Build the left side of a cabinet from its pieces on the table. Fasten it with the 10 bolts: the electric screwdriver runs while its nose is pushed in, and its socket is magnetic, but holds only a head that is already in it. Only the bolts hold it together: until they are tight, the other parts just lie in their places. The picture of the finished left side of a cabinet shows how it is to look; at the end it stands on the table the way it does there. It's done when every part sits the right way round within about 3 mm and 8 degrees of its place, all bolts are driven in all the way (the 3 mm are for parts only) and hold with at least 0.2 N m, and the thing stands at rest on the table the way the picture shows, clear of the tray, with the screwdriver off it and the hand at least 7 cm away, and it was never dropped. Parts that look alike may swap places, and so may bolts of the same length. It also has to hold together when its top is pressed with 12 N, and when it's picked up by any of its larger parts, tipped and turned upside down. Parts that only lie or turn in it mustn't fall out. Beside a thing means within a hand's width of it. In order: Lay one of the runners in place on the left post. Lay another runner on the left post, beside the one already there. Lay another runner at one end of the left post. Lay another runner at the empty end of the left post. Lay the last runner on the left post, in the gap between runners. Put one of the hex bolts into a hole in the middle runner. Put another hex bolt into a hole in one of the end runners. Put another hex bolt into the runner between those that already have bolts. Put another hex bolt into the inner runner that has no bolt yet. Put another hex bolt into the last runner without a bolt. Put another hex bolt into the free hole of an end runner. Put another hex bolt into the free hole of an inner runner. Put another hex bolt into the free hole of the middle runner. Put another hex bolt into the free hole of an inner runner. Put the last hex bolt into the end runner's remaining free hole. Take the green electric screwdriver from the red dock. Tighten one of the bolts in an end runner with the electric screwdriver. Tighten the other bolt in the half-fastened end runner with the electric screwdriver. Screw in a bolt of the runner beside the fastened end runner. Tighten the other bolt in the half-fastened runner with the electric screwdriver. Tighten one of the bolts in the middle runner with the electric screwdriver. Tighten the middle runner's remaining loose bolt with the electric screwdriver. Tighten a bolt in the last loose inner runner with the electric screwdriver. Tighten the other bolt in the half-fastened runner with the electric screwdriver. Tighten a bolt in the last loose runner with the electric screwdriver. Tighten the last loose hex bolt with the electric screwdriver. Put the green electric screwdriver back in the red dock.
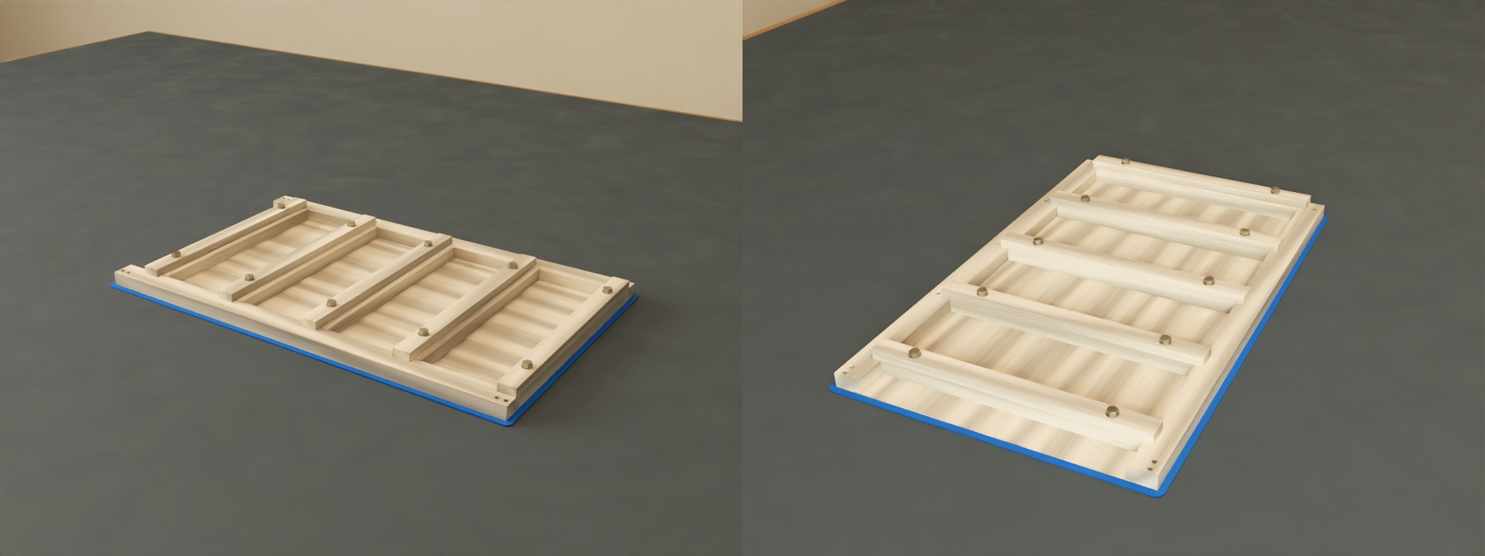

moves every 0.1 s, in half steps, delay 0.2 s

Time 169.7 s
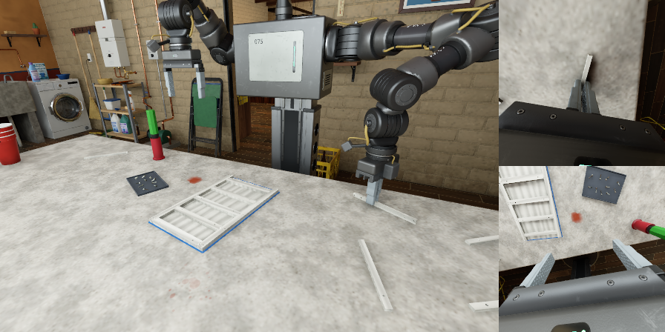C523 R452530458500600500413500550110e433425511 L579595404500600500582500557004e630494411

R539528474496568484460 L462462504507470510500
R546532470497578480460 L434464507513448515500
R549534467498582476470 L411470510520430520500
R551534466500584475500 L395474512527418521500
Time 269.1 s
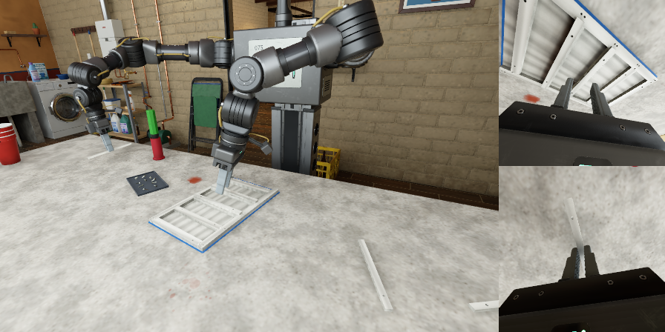C523 R359586501517599499572487432011e380495550 L480583407468595502481496402033e555492407

R584476417473424470500 L528472511544440549500
R583476416469426472500e519486429 L531474511550444549500
R582474418464428473500 L530470513554450551500
R580472419462430473500 L531470511558454549500e625574528
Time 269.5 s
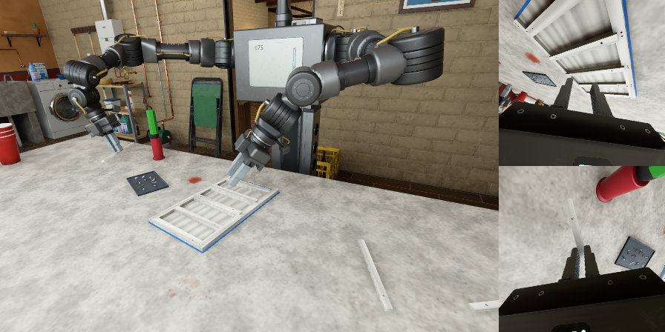C523 R376581484537593497591463482011e382494536 L485576409436577504522524405033e587505401

R582476420459432473500 L531468511563458551500
R582480420455434475500 L533466510567464549500
R586478419452436475500 L535466513570470549500
R586476422449440475500 L537466511570476549500e571556545
